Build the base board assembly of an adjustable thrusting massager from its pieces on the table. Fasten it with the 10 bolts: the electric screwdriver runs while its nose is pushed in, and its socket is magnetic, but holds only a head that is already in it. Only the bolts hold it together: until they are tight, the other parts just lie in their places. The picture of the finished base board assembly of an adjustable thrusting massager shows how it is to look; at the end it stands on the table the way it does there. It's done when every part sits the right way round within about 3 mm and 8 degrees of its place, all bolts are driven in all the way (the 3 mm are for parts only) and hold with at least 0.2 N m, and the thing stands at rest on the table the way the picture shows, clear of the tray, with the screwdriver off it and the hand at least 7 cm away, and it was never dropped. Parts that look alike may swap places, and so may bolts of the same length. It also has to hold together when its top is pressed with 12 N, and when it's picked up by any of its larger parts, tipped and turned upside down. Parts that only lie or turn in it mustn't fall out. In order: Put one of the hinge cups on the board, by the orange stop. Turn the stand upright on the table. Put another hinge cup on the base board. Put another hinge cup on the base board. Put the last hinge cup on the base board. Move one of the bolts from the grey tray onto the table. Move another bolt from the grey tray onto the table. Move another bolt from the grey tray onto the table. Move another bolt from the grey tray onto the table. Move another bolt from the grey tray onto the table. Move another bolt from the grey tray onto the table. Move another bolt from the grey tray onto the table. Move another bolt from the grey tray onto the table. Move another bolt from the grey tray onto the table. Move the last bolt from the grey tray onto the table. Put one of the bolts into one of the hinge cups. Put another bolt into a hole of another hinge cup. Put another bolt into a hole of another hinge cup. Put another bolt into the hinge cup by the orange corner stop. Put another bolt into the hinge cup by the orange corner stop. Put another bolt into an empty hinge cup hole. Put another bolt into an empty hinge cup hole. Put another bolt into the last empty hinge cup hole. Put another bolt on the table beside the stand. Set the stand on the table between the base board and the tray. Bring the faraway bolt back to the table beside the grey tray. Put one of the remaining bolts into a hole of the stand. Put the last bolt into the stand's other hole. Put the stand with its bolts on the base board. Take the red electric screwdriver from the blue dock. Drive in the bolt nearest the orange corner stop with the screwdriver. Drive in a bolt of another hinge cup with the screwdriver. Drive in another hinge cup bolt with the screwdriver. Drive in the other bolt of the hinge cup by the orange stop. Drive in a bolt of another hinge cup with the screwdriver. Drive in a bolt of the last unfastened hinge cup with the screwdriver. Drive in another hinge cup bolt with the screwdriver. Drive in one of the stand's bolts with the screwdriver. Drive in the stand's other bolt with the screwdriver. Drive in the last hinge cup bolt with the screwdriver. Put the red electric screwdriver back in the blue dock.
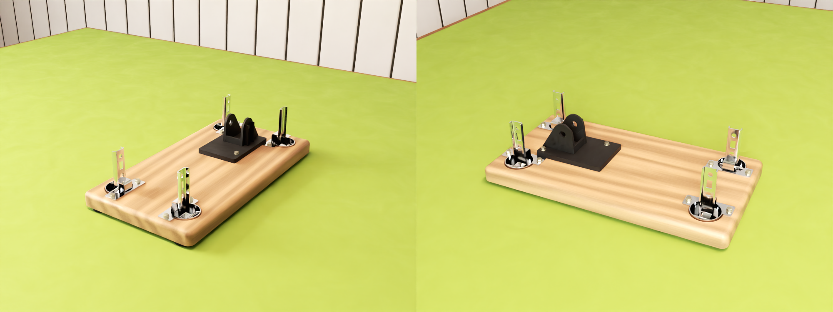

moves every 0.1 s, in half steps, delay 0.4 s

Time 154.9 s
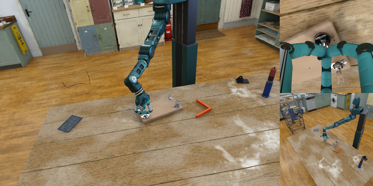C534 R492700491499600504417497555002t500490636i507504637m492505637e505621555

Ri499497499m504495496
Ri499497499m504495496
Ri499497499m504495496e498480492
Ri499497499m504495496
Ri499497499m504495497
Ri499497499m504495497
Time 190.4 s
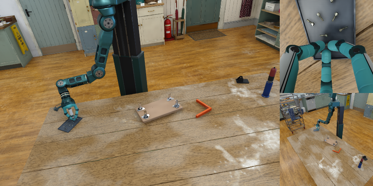C534 R367708503508598482460520589008t500488653i510506653m490506652e416646552

hold
hold
hold
Ri501501501
Rm499501501
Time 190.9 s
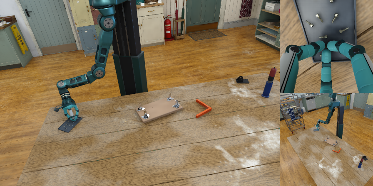C534 R367709503508598481460521589007t500488653i510506652m490506652e416646552

hold
Rt500502500i500500501m500500501
Rt500505500i496498500m504498500
Rt500505500
Rt500506500i495497500m504497500
Rt500502499i498499499m502499499
Rt500505497i494496496m506496496
Rt500505496
Rt500507497i493496496m507496496
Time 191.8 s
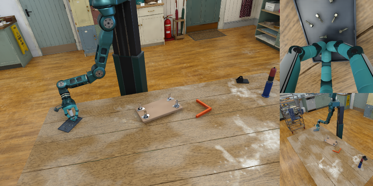C534 R367709503508598481460521589001t500491653i507504652m492504652e416646552

Rt500505498
hold
hold
hold
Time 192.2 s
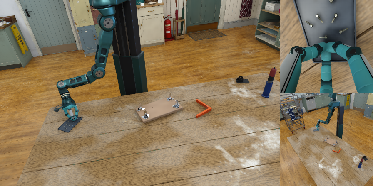C534 R367710503508598481460521589000t500495651i505503651m495503651e416646552

hold
R502502499
R502500499
R500492500
R501484502
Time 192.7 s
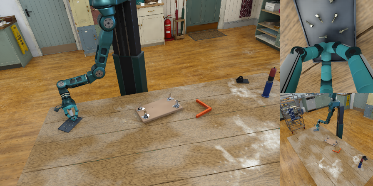C534 R367709503508598481460521589000t500495652i505503651m495503651e416646552

R499476511i493496496m507496496
R496468522t500507497i492495496m508495496
R496474520t500507496i491495495m509495495
Rt500508496i490494494m510494494
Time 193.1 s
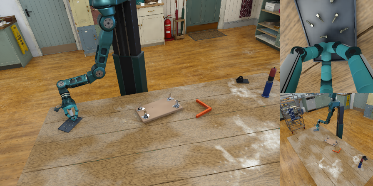C534 R367709503508598481460521589000t500494652i505503652m495503651e416646552

R498498501t500509495i489494493m511494493
Rt500510495i488493492m512493492
Rt500511494i487492491m513492491
Ri486492490m514492490
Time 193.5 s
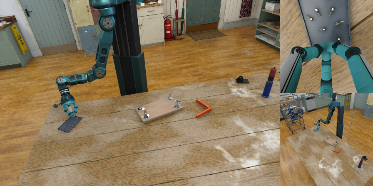C534 R366703506508598481460521589000t500494652i505503652m495503652e417647554

Rt500512493i485491490m515491490
hold
hold
hold
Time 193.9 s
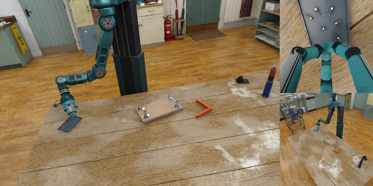C534 R366703506508598481460521589000t500495652i505503652m495503652e417647554

hold
Ri485491489
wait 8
R498500501502498499500
R492498502502494501500
R475494508506486505500
R460492512509478508500
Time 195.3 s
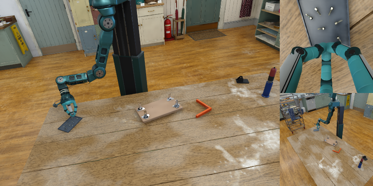C534 R366703506508598481460521589000t500495652i504503652m495503652e417647554

R456494513509476510500
R462500514509478508500
R467502514508480506500
R466504512508480506500
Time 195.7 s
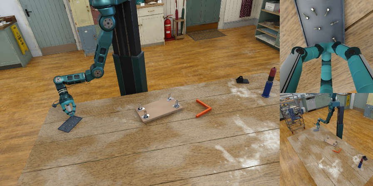C534 R362702507507599484453517587000t500495652i504503652m495503652e414645553

R458512513510478505500
R450520515512474507500
R458522515510476505500
R474518510506484505500
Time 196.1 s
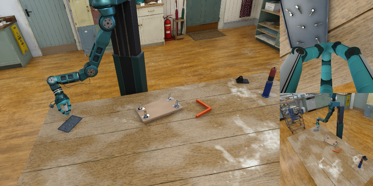C534 R354702511504600491439509578000t500495652i504503652m495503652e405640550

R487516506503492503500
R497516503
R500512500
R502508499
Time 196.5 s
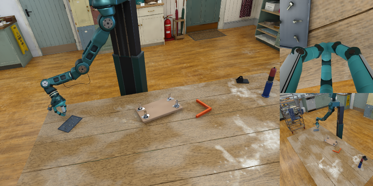C534 R345706514501600499426501567000t500495652i504503652m495503652e393631546

hold
hold
Rt500509495i489493492m511493492
Rt500500498i498499497m502499497
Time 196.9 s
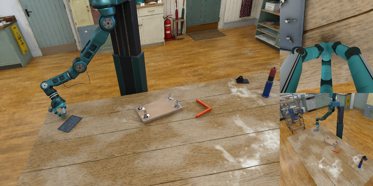C534 R344709514499600500424500565000t500495652i504503652m495503652e390628545

Rt500493500i506503500m494503500
Rt500492500i507504501m493504501
hold
Rt500497501
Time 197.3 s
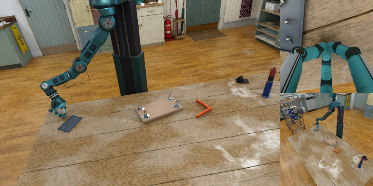C534 R344710514499600500424500565000t500495652i505503652m495503652e390628545

hold
hold
R500496500
R500490500
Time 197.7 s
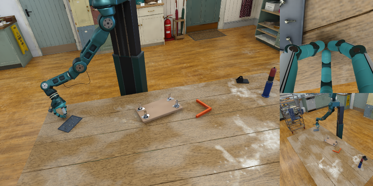C534 R344710514499600500424500565009t500487652i511506652m489506652e390628545

R497482505
R493474512
R493480511
R497492505
hold
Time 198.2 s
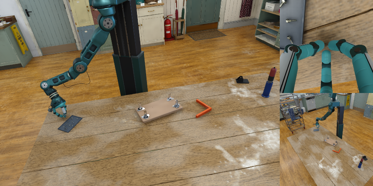C534 R344708514499600500424500565010t500486653i511507652m488507652e390629545

hold
hold
hold
hold
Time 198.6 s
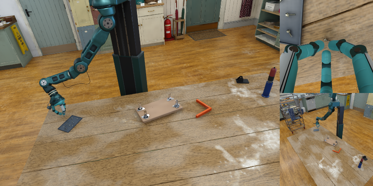C534 R343705516499600500424500565010t500486653i512507652m488507652e391630546

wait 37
R500500500500502500500
R502500499500508500500
R506500498499520502500
R517500495497540503500
R529500493494556502500
R543498491489564499500
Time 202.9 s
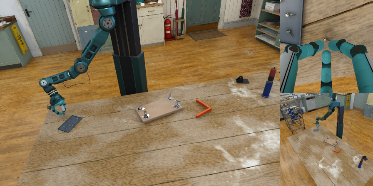C534 R343705516499600500425500566010t500486653i512507652m488507652e391630546

R551498489484566496500
R550498487481560493500
R546498486481550493500
R538498488483538493500
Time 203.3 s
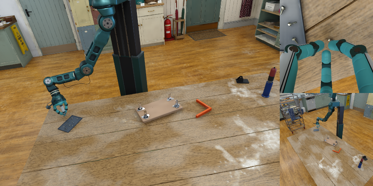C534 R346705515498600498445500584010t500486653i512507652m488507652e400638550

R528500489486526494500
R517504493493514496500
R508508498498506499500
R502506499
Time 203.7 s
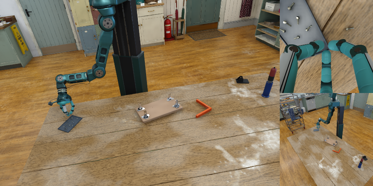C534 R357704512499599486487514598010t500486653i512507652m488507652e419647555

R500504500
hold
hold
hold
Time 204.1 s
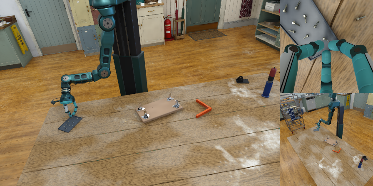C534 R361705510500598480501520598010t500486653i512507652m488507652e425649557

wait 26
R498504494500502500500
R498510488500504500500
R498514486500504500500
R496514487500504500500
R497512490
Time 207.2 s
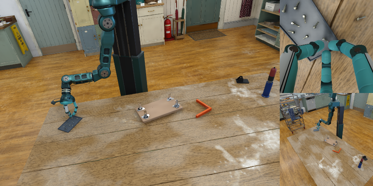C534 R361705510500598480501520598010t500486653i512507652m488507652e425650557

R499512496
R500510500
hold
R501504502
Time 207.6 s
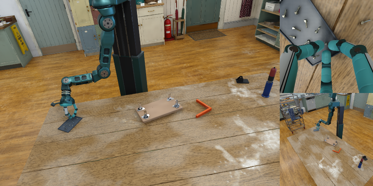C534 R360708507499598480504520598010t500486653i512507652m488507652e424649556

hold
Ri501501501
hold
Rm499501501
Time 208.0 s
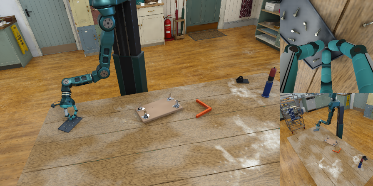C534 R360709507499598480504520598010t500486653i511506652m489507652e424649556

Ri502501501
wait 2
Rt500506500i497498501m503498501
hold
Rt500506500i496498500m504498500
Rt500505500i495497500m505497500
Rt500503499i497498499m503498499
Rt500506497i493496496m507496496
Rt500505496
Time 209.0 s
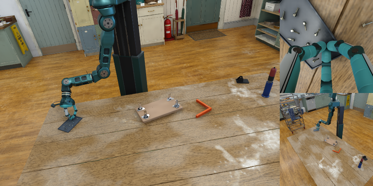C534 R360709507499598480504520598002t500491653i508505653m491505653e424649556

Rt500507497i493496496m507496496
Rt500505498
hold
R502502499
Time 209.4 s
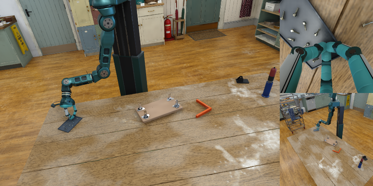C534 R360709507499598480504520598000t500495652i505503652m495503652e424649556

R502500499
R500496500
R500488500
R502476506m507496496
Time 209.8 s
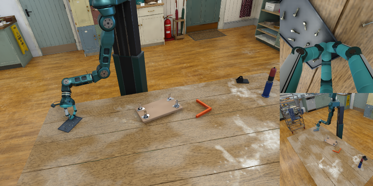C534 R360709507499598480504521598000t500495652i505503652m495503651e424649556

R505468517t500507496i492495495m508496495
R506472521t500508496i491495495m509495495
R504486513t500509495i490494494m510494494
Ri489494493m511494493
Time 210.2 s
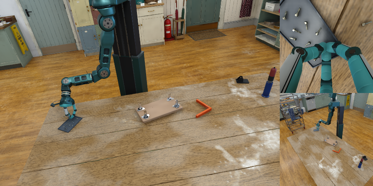C534 R360707507499598480504520598000t500495653i505503652m495503652e424649556

Rt500510494i488493492m512493492
Rt500511494i487492492m513493492
Rt500512494i486492491m514492491
Rt500512493i485491490m515491490
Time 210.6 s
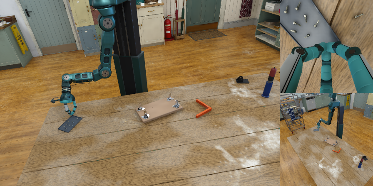C534 R361703511499598480504520598000t500495652i505503652m495503652e426650557

Rt500513492i485491489
hold
hold
hold
hold
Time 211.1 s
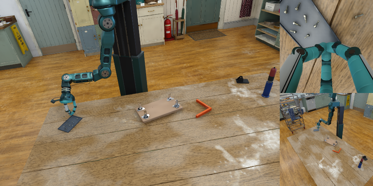C534 R361703510499598480504520598000t500495652i505503652m495503652e426650557

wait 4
R501498502500498500500
R499498504501496502500
R496496514505486503500
R494494527510470505500
R491496538514458506500
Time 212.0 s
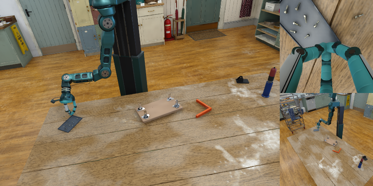C534 R361703510499598480504520598000t500495652i505503652m495503652e426650557

R489502545518448505500
R488510550518446503500
R489520545517448501500
R492524536515460500500
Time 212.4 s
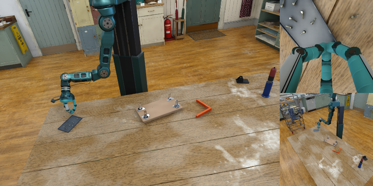C534 R361702514499599483492517598000t500495652i504503652m495503652e424649557

R497520524508474500500
R500516513504488501500
R501516504502496501500
R500512500
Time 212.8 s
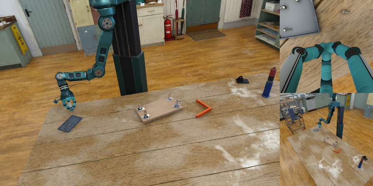C534 R358704524500600496454504589000t500495652i504503652m495503652e415646556

R500508500
R500504500
R500502500
Rt500511494i487492491m513492491
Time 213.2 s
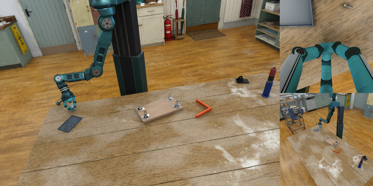C534 R358709528500600500443500582000t500495652i504503652m495503652e412645556

Rt500503497i495497496m505497496
Rt500494500i504502500m496502500
Rt500491500i507504501m493504501
hold
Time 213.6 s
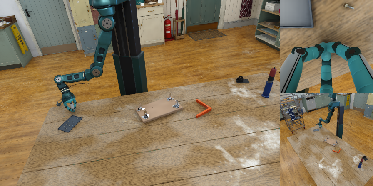C534 R358710528499600500443500582000t500495652i504503652m495503652e412645556

hold
hold
hold
R500498500
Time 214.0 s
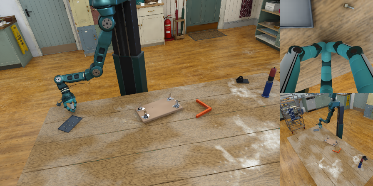C534 R358710528499600500444500583001t500490652i507504652m492504652e412645556

R502494499
R499484504
R495474512
R494474514
hold
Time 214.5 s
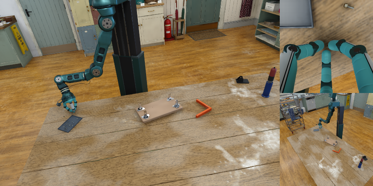C534 R358710528499600500444500583011t500486652i511507653m488507653e412645556

hold
R500500500
hold
hold
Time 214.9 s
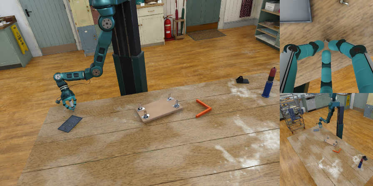C534 R357705530499600500443500583011t500486652i511507653m488507653e412645557

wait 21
R501500498499498498500
R503498491499496498500
R506492471497488497500
R510484449495480491500
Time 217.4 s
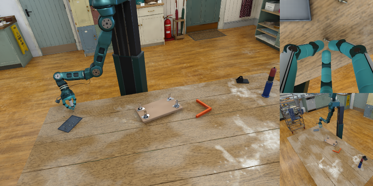C534 R357705530499600500444500583011t500486652i511507653m488507653e412645557

R509486441493476490500
R509492447493478492500
R511496453493478492500
R508496452493478492500
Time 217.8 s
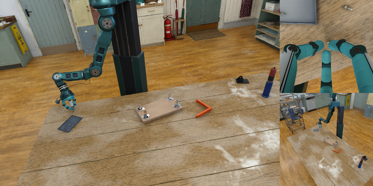C534 R358704526502600498438502579011t500486652i511507653m488507653e411644556

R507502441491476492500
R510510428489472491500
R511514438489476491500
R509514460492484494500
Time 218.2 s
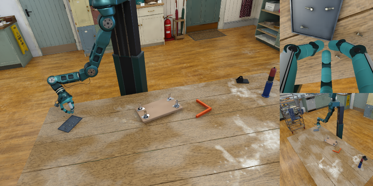C534 R360702514509599495426511567011t500486652i511507653m488507653e405641550

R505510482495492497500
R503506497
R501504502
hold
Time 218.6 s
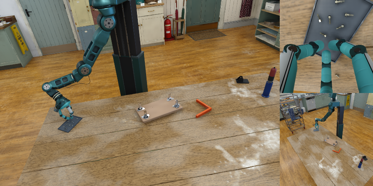C534 R363704501517598490416520551011t500486652i511507653m488507653e397633542

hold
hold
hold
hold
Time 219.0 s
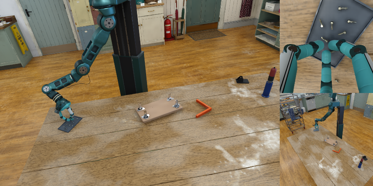C534 R363705499518598489415521549011t500486652i511507653m488507653e394631540

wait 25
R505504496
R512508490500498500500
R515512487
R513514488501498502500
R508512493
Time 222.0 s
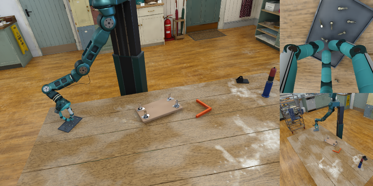C534 R363705499518598489415521549011t500486652i511507653m488507653e394631540

R503510497
R500508500
R500506500
R500504500
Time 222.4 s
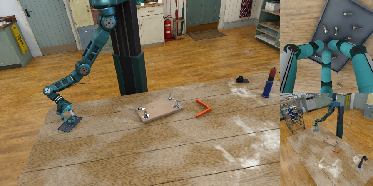C534 R366708497518598490415520548011t500486652i511507653m488507653e396631539

Ri501501500
hold
Rm499501500
hold
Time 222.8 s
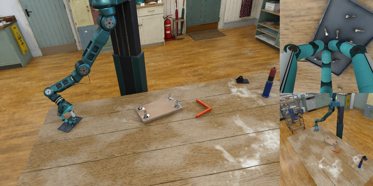C534 R366709497517598490415520548010t500486652i511506652m489507652e396631538

hold
Ri502501501m498501501
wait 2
Rt500504500i497498501m503498501
hold
Rt500504500i496498500
Rt500504500i496497500m504497500
Rt500504500i496497500m504497500
Rt500505500m504498500
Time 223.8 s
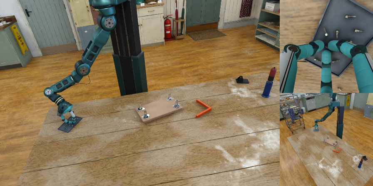C534 R366710497517598490414520548009t500487652i511506652m489506652e395631538

Rt500503499i497498498m503498498
Rt500508496i491495494m509495494
Rt500513493i485491490m515491490
Rt500515492i482490488m518490488
